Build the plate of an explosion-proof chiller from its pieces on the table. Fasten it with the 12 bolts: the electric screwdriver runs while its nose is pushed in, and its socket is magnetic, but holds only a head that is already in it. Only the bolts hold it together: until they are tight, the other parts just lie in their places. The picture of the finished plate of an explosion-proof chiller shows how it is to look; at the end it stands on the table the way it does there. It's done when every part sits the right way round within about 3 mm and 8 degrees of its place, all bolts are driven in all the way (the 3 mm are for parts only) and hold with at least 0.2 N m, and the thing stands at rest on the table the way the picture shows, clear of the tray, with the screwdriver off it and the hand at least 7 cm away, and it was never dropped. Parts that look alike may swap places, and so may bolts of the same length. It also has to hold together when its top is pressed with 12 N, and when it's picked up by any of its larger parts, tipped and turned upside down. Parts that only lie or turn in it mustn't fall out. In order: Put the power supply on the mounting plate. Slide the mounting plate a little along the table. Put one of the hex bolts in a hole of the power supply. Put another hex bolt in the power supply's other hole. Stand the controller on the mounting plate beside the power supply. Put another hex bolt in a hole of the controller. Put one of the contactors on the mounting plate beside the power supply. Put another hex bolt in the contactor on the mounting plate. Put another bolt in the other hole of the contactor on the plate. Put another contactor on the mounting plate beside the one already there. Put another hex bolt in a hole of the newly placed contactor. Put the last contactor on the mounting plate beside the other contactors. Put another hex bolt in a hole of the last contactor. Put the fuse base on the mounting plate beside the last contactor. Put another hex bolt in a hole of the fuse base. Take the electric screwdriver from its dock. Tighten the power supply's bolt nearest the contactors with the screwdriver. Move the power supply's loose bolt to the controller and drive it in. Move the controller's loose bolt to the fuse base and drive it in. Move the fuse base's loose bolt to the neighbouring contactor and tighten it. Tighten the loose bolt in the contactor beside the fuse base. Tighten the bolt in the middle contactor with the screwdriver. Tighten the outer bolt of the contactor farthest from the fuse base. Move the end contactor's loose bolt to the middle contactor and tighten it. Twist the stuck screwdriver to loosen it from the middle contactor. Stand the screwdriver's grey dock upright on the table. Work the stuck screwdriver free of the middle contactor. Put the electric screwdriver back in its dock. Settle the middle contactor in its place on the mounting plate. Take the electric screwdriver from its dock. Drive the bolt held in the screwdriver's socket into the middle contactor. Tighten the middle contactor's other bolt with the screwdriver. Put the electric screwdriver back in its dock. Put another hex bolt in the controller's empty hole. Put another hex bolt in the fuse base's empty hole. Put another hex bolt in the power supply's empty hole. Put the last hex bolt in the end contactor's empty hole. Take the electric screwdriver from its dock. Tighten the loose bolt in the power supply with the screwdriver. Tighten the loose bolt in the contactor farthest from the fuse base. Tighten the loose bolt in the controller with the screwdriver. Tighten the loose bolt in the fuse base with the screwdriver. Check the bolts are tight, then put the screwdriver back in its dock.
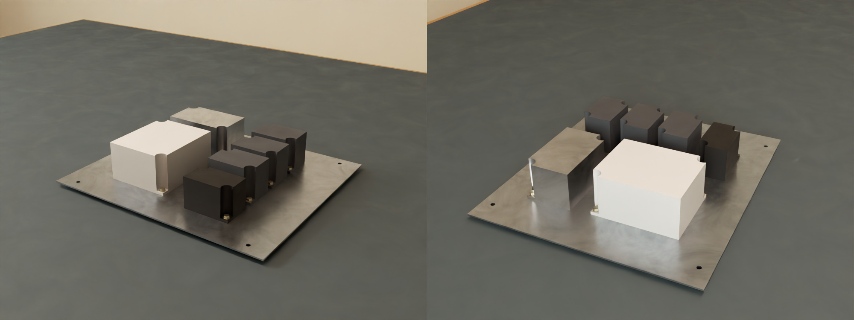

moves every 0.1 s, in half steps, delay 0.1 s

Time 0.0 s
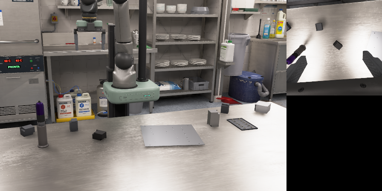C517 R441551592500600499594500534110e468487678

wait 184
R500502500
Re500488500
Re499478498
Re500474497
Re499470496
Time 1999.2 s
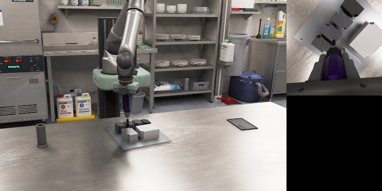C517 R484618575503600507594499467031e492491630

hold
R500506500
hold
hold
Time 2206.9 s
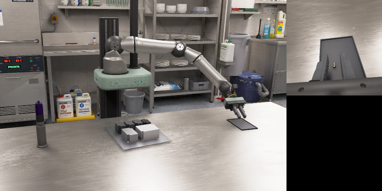C517 R634644620519549415403498477022e554563691

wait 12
R500502500498500501488
R501504502
R503508500500498500500
R502512499500496500500
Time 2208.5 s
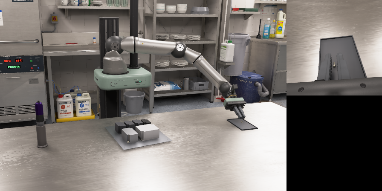C517 R634645620519548414403497477010e554564691

R500516500500494500500
R501518502
R501516502500498500500
R500512500
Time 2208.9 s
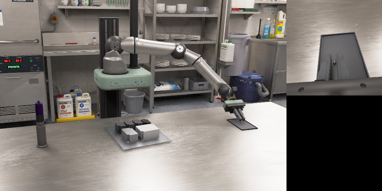C517 R634649620522548415404497474010e554566691

R501506502
R503504500
R502504499
hold
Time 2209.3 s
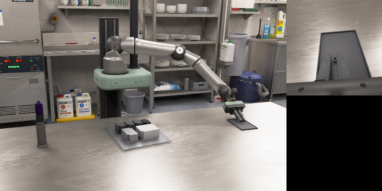C517 R635650620522548415404498473010e554568691

R499504498500500500490
hold
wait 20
R498502501
R498496501
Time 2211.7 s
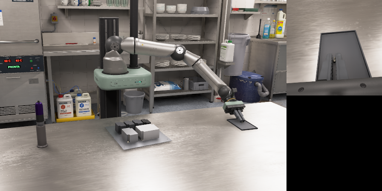C517 R635650620522548415404498473006e554568691

R496488498503500500500
R484478493507502502500
R467472489510504502500
R445472481517506504500
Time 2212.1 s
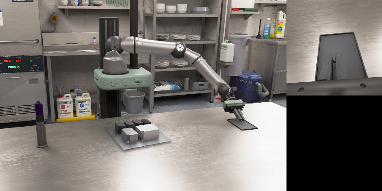C517 R633647620521550416404498474006e554562692

R424474475521508506500
R410478468524510506500
R405482468526512506500
R402484468529512507500
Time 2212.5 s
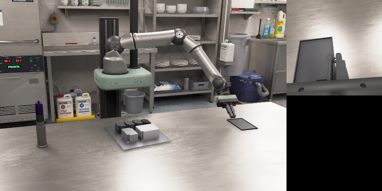C517 R617641615516562423402498478006e553542690

R399482470528512505500
R400482472529512504500
R403482472529512504500
R403482469529510504500
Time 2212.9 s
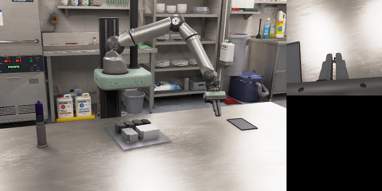C517 R596637609507578437401498487006e547522679

R406482469528510502500
R408482468528512502500
R407484471528512502500
R405482471530510501500
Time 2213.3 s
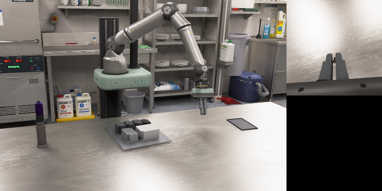C517 R575633602501589455400499494006e534507660

R403480472530510501500
R403484472530510498500
R402490470530510498500
R403496469530512498500
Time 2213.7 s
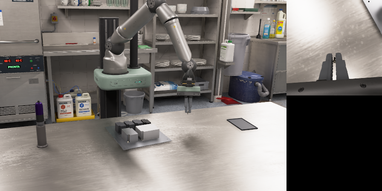C517 R553629597499597475400499502006e514497640

R405502468530512498500e401502424
R405508468529510497500
R405510471529510497500
R405510471529512497500
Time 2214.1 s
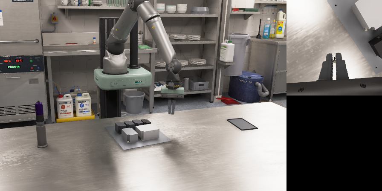C517 R532629590499600497400499510006e492497623

R406506469529512494500
R408504468529510494500
R410504471529510494500
R410506471528512492500
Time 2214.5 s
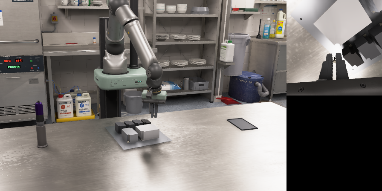C517 R511630583503598519402500518006e468503611

R407508471528512492500
R406508472528510492500
R406508472526510494500
R409508472525510492500
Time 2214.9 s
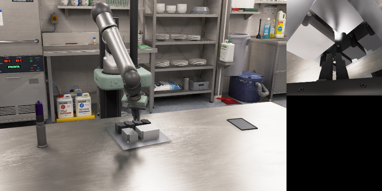C517 R490631577511591539404501527006e449512605

R417512476523510491500
R437516485519508495500
R459520495513504497500
R480520501506502498500
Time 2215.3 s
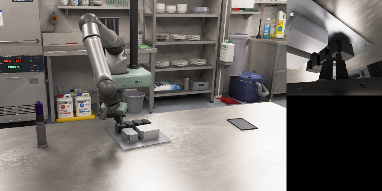C517 R471634572520582554406501534006e436526602

R495516504
R501510504500500500500
hold
hold
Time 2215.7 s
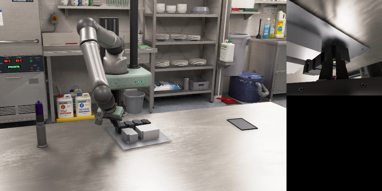C517 R470637573521581555406501535006e435528601

hold
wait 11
R500504500
R501512502
R504522502
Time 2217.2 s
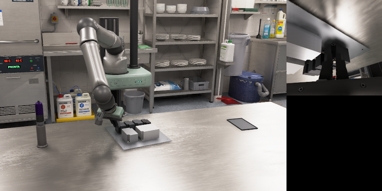C517 R470637573521581555406501535006e435528601

R505532503
R505534506
R504530507
R502522506
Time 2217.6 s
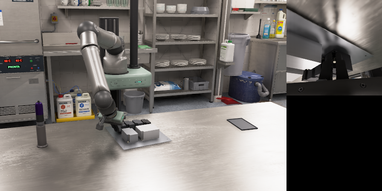C517 R470643574521581555406501535006e435532600

R501516504
R501510504498500501500
R501506502497500503500
R500504500494500502500
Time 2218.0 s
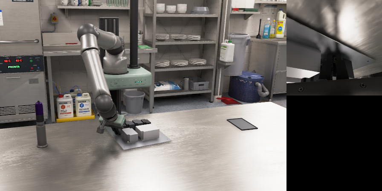C517 R471647575521581555406501535006e436534599

R498502501494500502500
R498502501496500501500
hold
hold
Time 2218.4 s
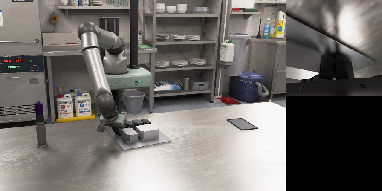C517 R471648575520583551406501535006e436532600

hold
hold
hold
hold
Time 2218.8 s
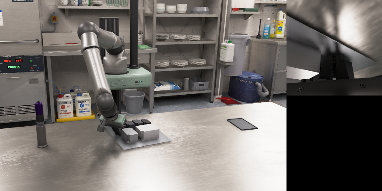C517 R471648575520583551406501535006e436532600

hold
hold
hold
hold
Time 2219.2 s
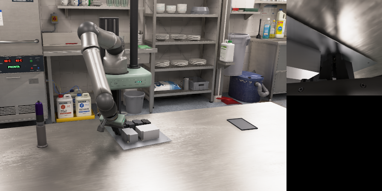C517 R471648575520583552406501535006e436532600

hold
hold
hold
hold
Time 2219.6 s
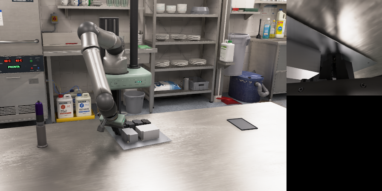C517 R471648575520583552406501535006e436532600

hold
hold
hold
hold
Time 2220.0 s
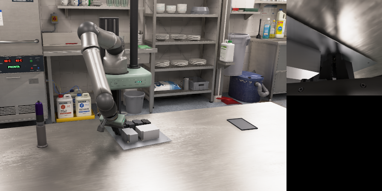C517 R471648575520583552406501535006e436532600

hold
hold
hold
hold
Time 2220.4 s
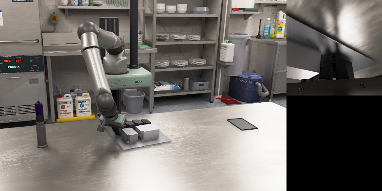C517 R471648575520583552406501535006e436532600

hold
hold
hold
hold
hold
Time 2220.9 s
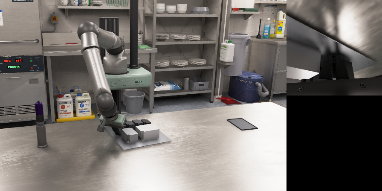C517 R471648575520583552406501535006e436532600

hold
hold
hold
hold
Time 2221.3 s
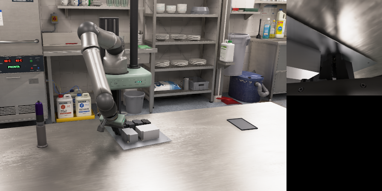C517 R471648575520583552406501535006e436532600

hold
hold
hold
hold
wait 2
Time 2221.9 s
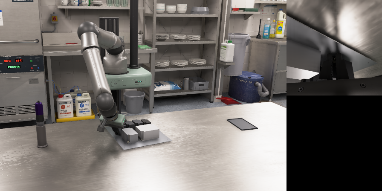C517 R471648575520583552406501535006e436532600

hold
hold
hold
hold
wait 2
